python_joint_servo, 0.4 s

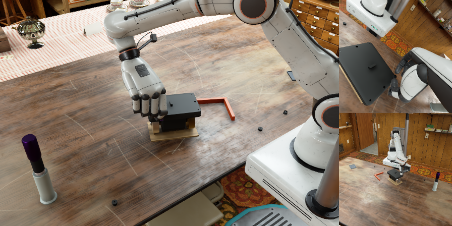R joints -34 39 75 -120 -120 71, 468 339 116, 1 1 -100, -100 0 -1, 9, tips 24 45 155, 25 88 157, 9 62 103, -14 57 92, -31 56 82. Torso joints 428. Camera -271 785 766, 66 -46 -60, -58 -82 0
arm.servo_j([-0.586, 0.679, 1.309, -2.091, -2.093, 1.235])
arm.gripper.move(0.009)
arm.move_thumb(0.024, 0.045, 0.155)
arm.move_index(0.025, 0.088, 0.157)
arm.move_middle(0.009, 0.062, 0.103)
arm.move_ring(-0.014, 0.057, 0.092)
arm.move_little(-0.031, 0.056, 0.082)
torso.move(0.428)

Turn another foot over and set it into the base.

arm.servo_j([-0.586, 0.677, 1.304, -2.085, -2.102, 1.242])
arm.move_middle(0.009, 0.062, 0.105)
arm.move_ring(-0.015, 0.057, 0.094)
arm.move_little(-0.030, 0.055, 0.084)
